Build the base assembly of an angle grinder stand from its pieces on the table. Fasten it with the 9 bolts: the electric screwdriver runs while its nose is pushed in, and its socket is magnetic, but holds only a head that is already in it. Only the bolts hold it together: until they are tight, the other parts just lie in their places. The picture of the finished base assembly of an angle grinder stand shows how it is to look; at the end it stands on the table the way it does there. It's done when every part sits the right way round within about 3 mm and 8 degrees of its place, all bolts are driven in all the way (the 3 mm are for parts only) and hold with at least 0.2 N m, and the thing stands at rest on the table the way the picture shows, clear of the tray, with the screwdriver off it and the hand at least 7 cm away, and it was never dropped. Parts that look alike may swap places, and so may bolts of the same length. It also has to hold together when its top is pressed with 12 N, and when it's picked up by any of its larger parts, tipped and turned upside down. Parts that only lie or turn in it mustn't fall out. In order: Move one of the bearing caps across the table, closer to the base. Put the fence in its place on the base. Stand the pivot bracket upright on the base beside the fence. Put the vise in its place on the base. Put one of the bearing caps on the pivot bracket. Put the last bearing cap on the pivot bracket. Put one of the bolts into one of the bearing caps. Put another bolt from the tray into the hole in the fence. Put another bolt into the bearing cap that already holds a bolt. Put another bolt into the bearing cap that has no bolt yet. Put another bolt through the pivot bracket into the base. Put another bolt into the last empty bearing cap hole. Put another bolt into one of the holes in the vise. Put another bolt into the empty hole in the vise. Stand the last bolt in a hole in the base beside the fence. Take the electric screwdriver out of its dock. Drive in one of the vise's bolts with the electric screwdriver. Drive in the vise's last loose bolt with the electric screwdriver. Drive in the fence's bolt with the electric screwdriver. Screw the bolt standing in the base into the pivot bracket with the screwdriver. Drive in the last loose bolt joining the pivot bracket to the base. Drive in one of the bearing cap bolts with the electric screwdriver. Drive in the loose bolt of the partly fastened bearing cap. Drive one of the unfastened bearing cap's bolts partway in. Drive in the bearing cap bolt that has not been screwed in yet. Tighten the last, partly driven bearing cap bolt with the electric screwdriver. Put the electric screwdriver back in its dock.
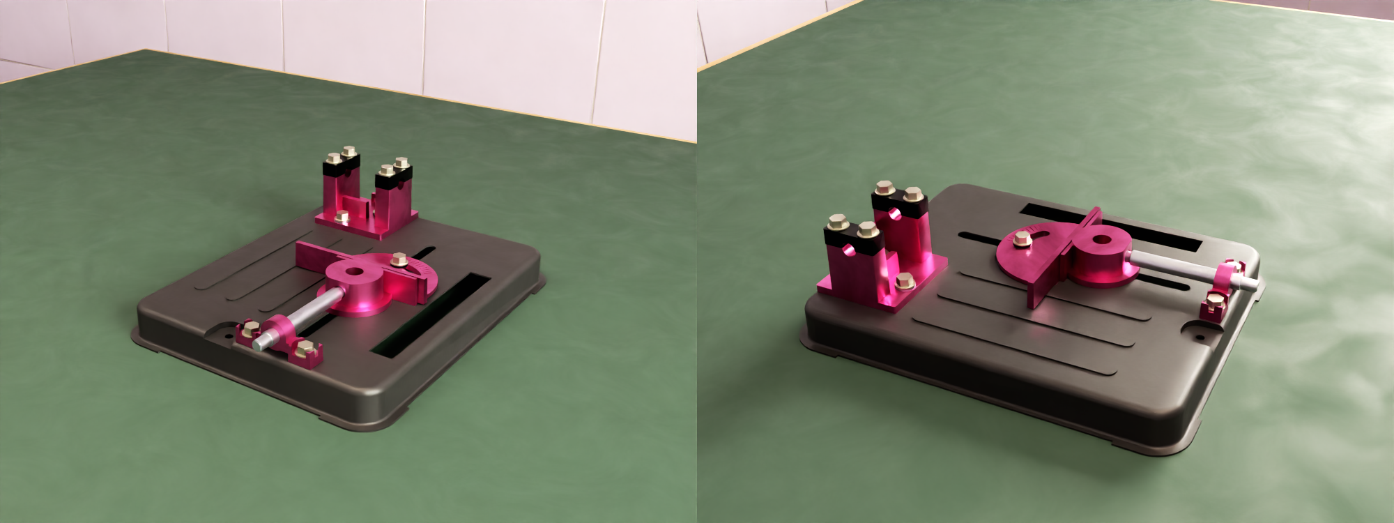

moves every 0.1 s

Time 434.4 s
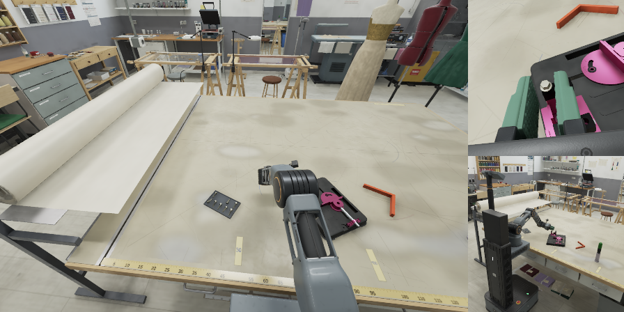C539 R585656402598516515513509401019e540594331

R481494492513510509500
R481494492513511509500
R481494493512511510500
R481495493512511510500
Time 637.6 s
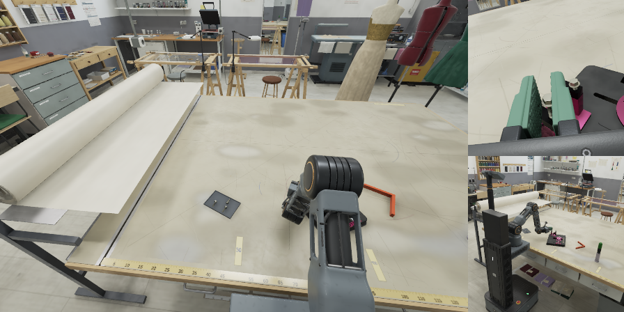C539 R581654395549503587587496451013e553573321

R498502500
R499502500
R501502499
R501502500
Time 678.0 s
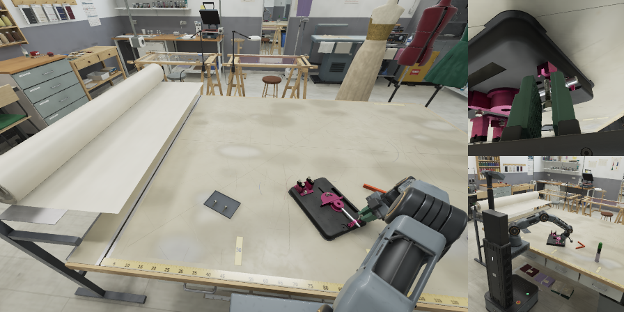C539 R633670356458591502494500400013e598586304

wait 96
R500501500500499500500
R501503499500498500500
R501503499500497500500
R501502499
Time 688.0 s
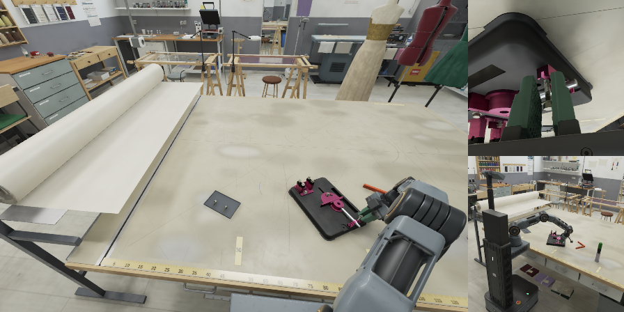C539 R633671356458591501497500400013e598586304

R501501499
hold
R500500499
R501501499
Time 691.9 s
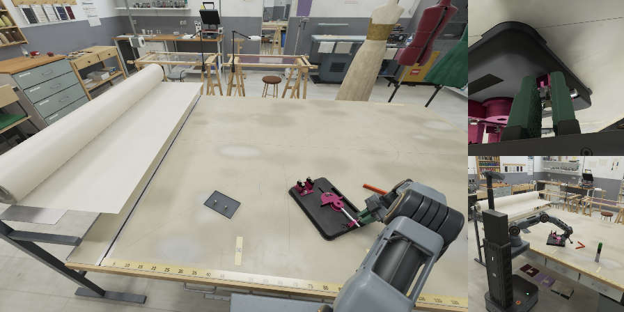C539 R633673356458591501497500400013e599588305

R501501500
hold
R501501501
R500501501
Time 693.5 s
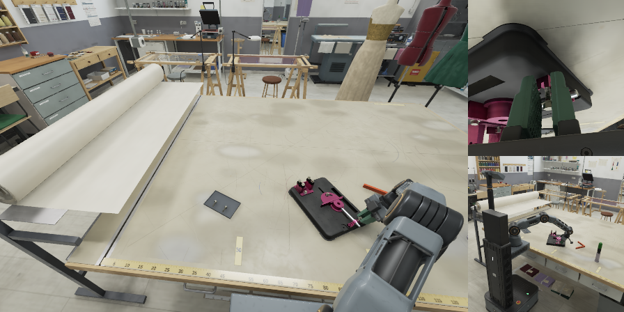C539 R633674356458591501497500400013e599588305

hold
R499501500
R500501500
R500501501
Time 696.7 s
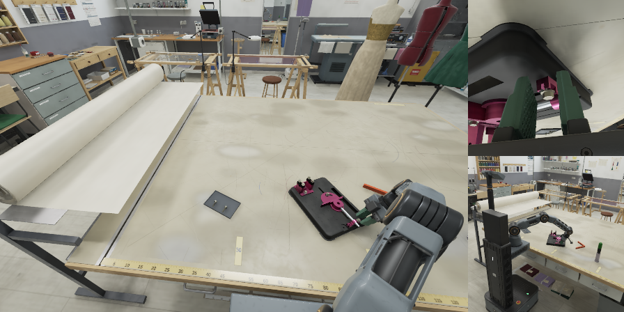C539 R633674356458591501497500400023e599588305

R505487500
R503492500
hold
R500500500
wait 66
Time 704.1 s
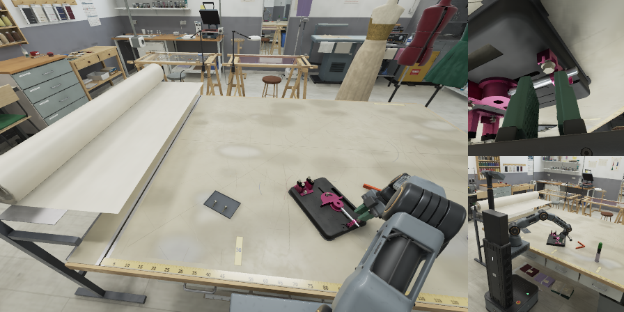C539 R627668357460592500502501400019e596583305

R457481508502490498500
R453479509502490497500
R452478509502490497500
R453477510502489497500
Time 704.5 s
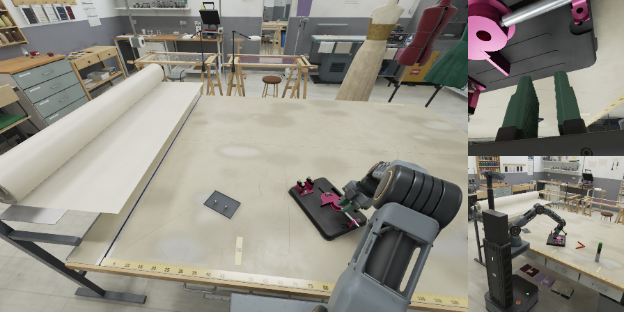C539 R608659361465593497517503402019e584570305

R452477511502489498500
R451479510501489498500
R451481509501490497500
R450483510502489497500
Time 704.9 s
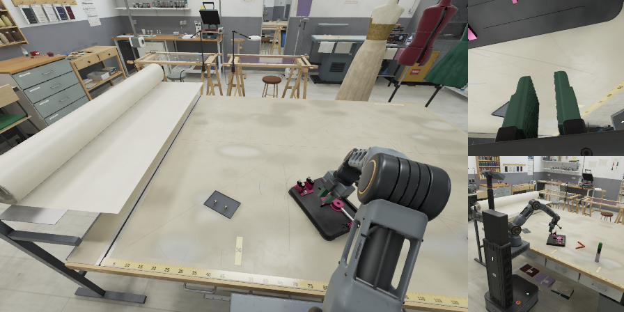C539 R587650365470595494533504406019e571561304

R449485510502489497500
R448488511502489497500
R447491511502489498500
R447494511502488498500
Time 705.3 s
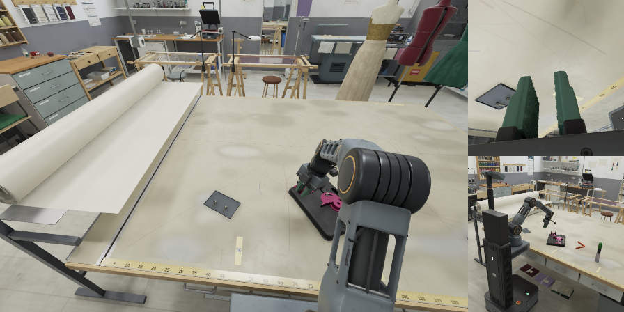C539 R565646370475596492548505412019e559556303

R447497512502488497500
R448501511502489497500
R450505509502489497500
R450509509503489497500
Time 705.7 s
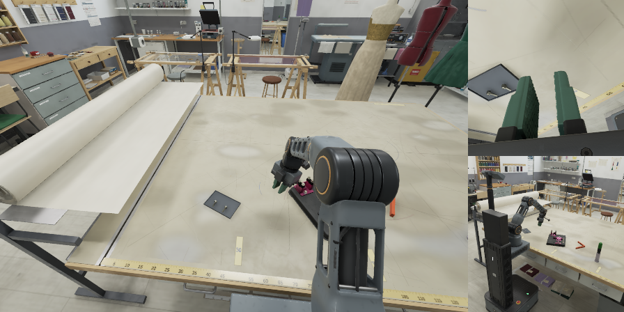C539 R544647374481598491562505422019e549556305

R449512511503489497500
R449514512502489498500
R449516512502489498500
R450519511502489497500
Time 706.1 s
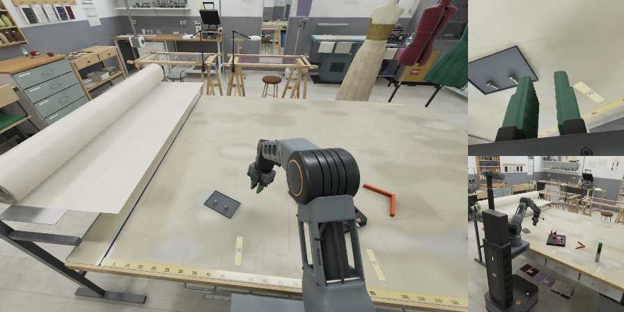C539 R525652379486599491573504432019e539560310

R451522511502489497500
R452524512502490497500
R453524512502490498500
R452524510503490498500
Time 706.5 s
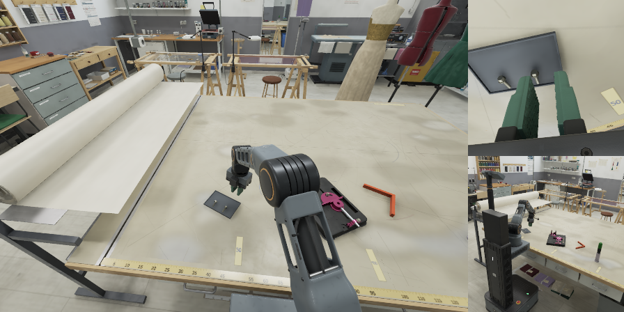C539 R502663384492599492584502445019e528570316

R452524509503489497500
R453524509502490497500
R459523509502491498500
R470522507502494499500
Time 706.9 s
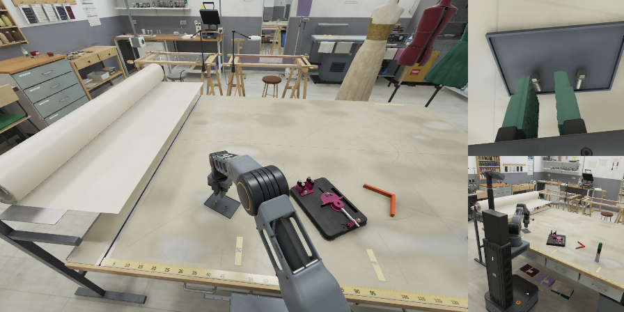C539 R484673387497600495591500458019e517583321

R482518504501496499500
R493510502
hold
R500500500
hold
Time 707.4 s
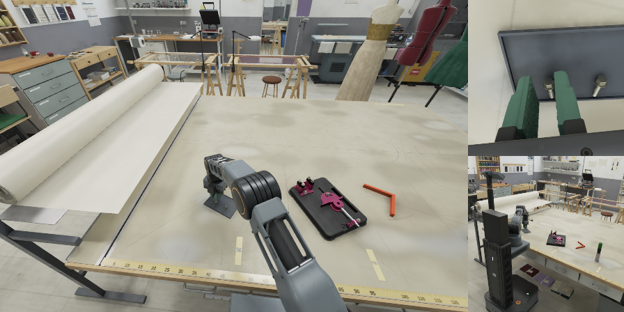C539 R480676388498600495591499460019e514589322

hold
hold
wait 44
R501501500
R501508499500501501500
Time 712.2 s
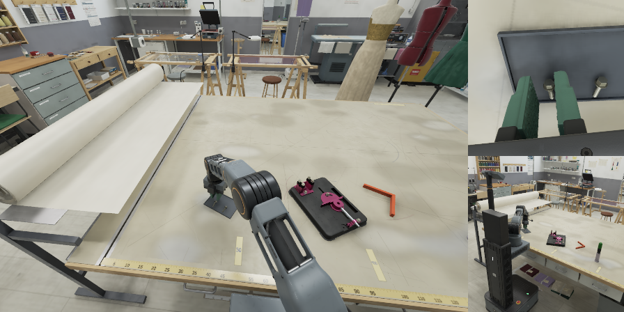C539 R481677388498600495591500459019e514589322

R502516498500502501500
R501517498500502500500
R500512500
R500506500
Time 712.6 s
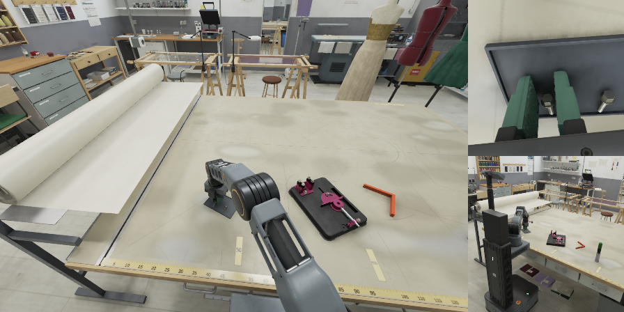C539 R481683388498600495591500458019e514591323

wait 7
R500500500500500500488
hold
hold
hold
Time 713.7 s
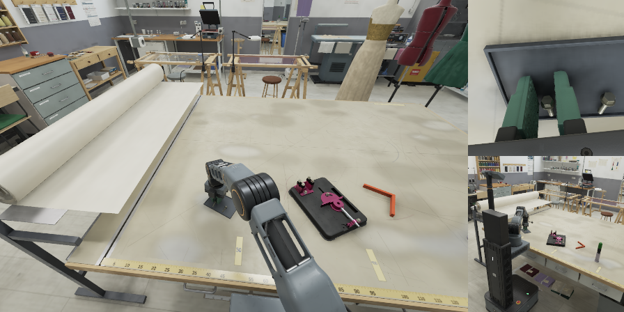C539 R481683388498600495591500458016e514592323

hold
hold
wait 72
R500498500
R500492500
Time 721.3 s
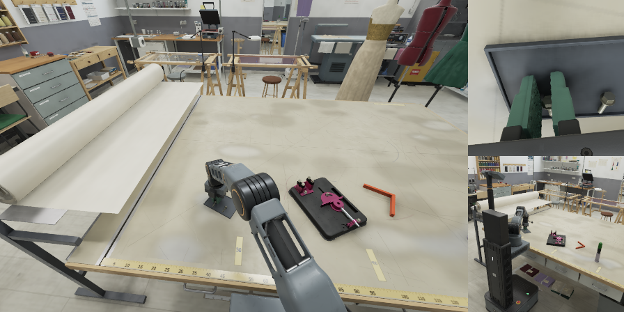C539 R481682388498600495591500458013e514592323

R505486498501501499500
R518484494503503496500
R534485491505506492500
R546488489508508489500
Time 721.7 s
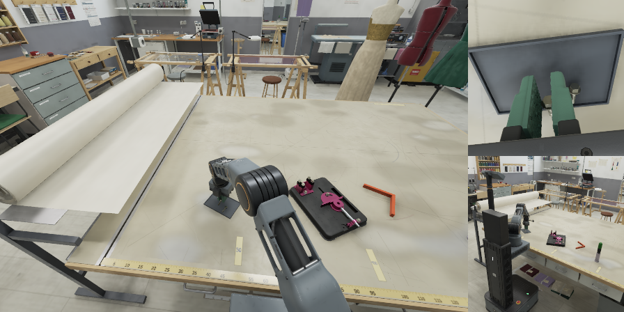C539 R490676385505600501588496452013e516582320

R553491489509509487500
R556492487510509486500
R558492486510510486500
R559492486510510486500
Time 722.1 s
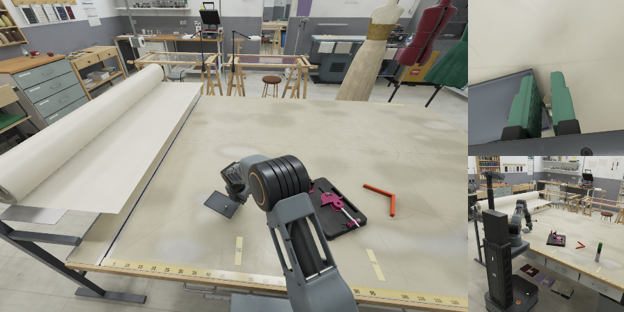C539 R511673380522597511580489441013e523570314

R559492486510510485500
R558492485509510485500
R558492484510510486500
R557492485510510486500
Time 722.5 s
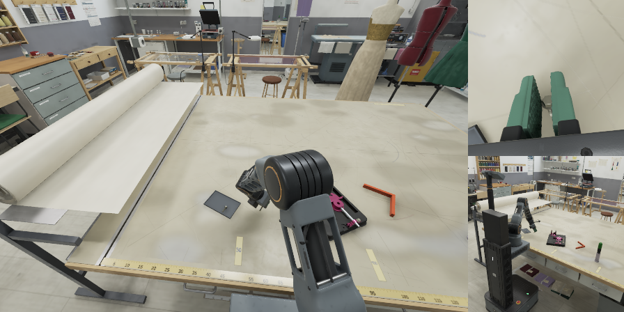C539 R535670374543588520568483429013e529562310

R557492485510510486500
R557494485510510485500
R558495484510510485500
R557495484510510486500
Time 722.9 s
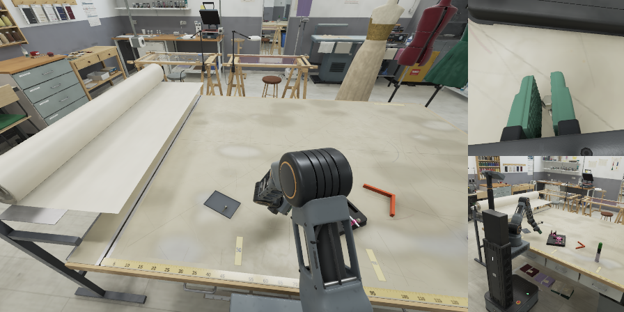C539 R561667367564573524552482416013e536560309

R558494483510510486500
R558493484510510486500
R558493484510510485500
R557492484511510485500
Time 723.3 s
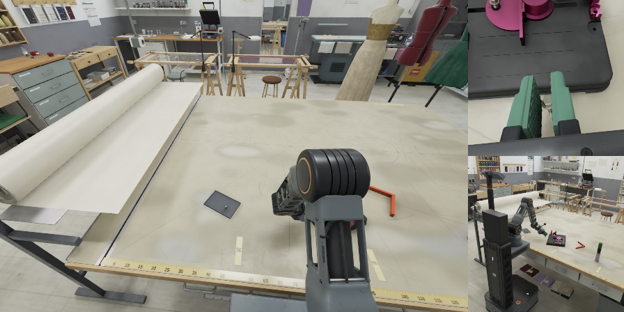C539 R582665361578558523538485409013e544560310

R556492484511510485500
R556492484510510486500
R556493483510510486500
R557494483510510486500
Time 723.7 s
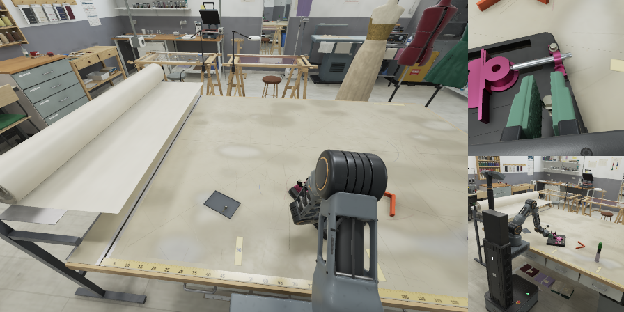C539 R608661353592535517521494402013e555564313

R550498486509509487500
R536506490507507490500
R520509494504504494500
R509507497
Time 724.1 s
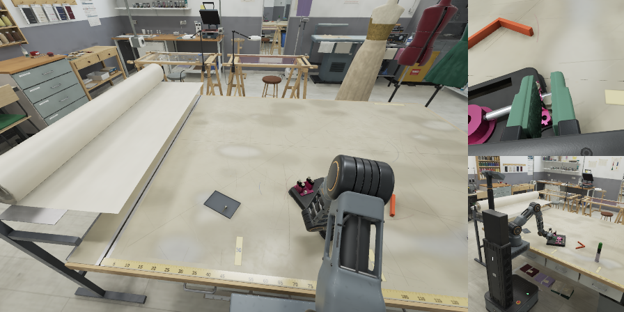C539 R622663349597523512512500401013e564571316

hold
hold
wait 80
R500502503499500499500
R499504507498500499500
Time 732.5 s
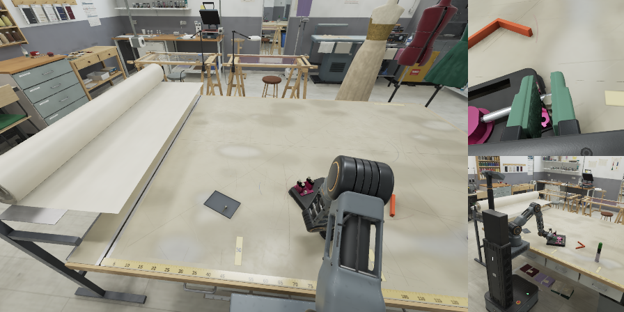C539 R622664349597522512512500401013e565572317

R499506508498500499500
R499506506498500499500
R499504503
R499502501
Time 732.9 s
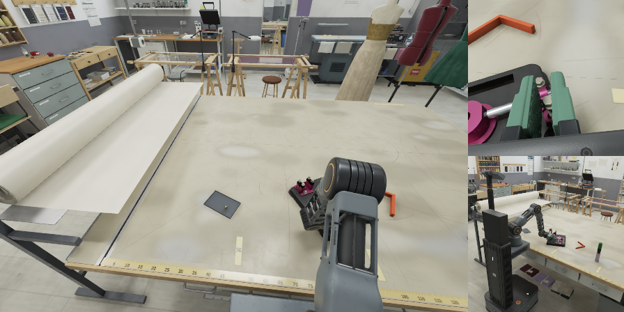C539 R621666352597521511512497401013e564575319

R500502500
R501502500
hold
R501501501
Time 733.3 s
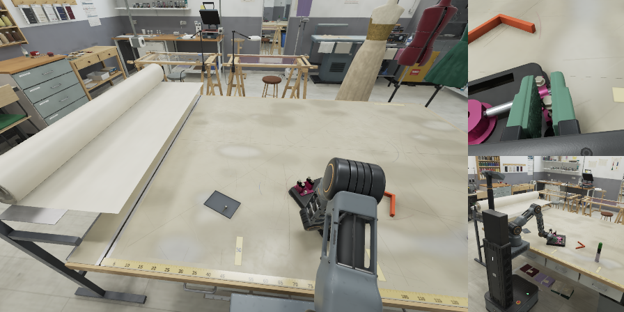C539 R621666352597521511512497401013e565576319

hold
R499502501
R499501500
R499501499
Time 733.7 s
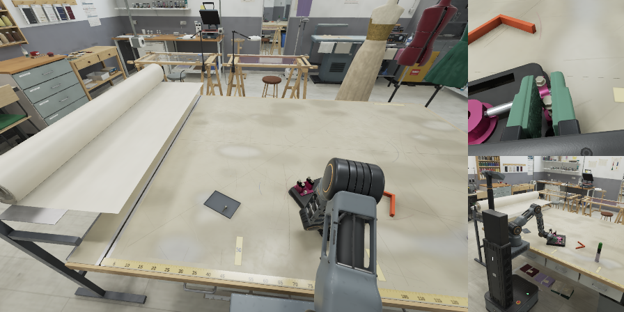C539 R621666352597521511512497401013e564576320

hold
R501500499
hold
R501501500
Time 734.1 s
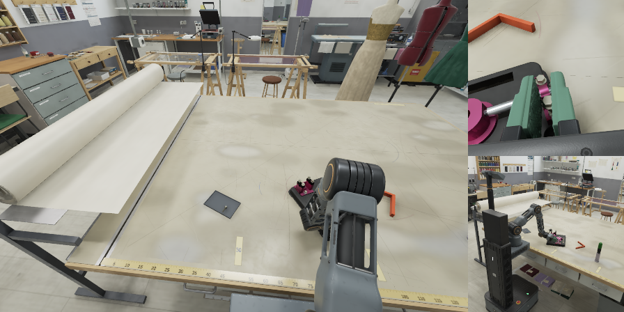C539 R621667352597522511512497401013e565576320

R501501501
R500501501
hold
R499501500
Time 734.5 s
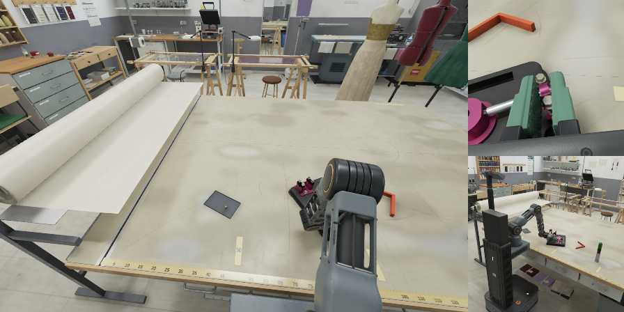C539 R621667352597522511512497401013e565576320

hold
R500501500
hold
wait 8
R501501500
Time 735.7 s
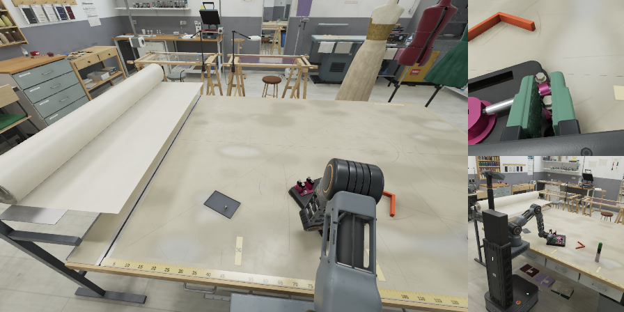C539 R621667352597521511512497401013e565576320

hold
R501502501
hold
R499501501
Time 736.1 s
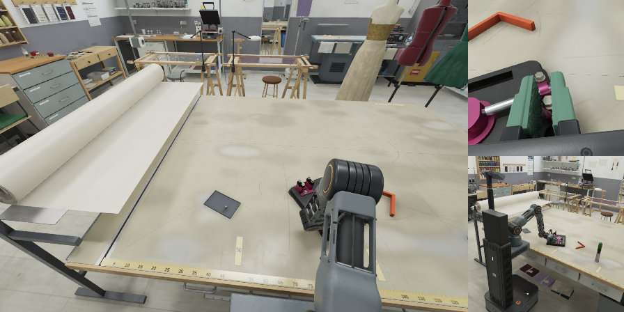C539 R622668352597521511512497401013e565577320

R499502501
R499502500
R499501499
hold
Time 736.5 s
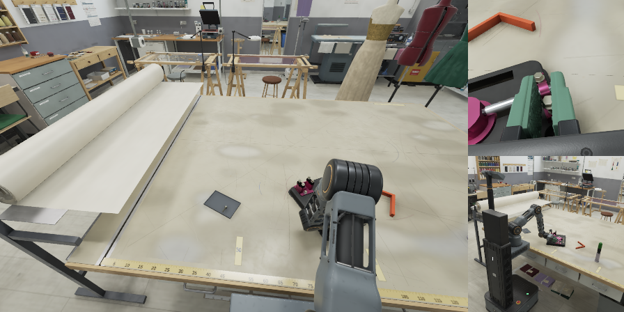C539 R621668352597521511512497401013e565577320

R500501499
hold
R501501500
hold
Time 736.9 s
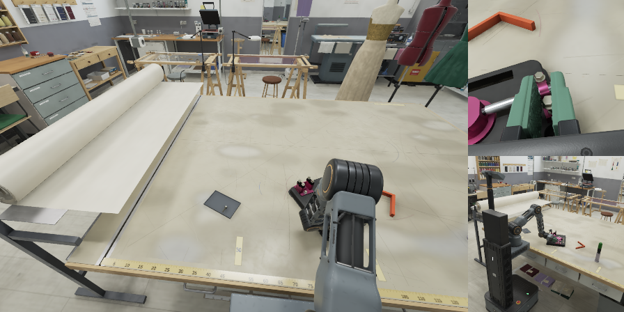C539 R621668352597521511512497401013e565577320

hold
R500501500
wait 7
R500500500
R500499500
R500498500
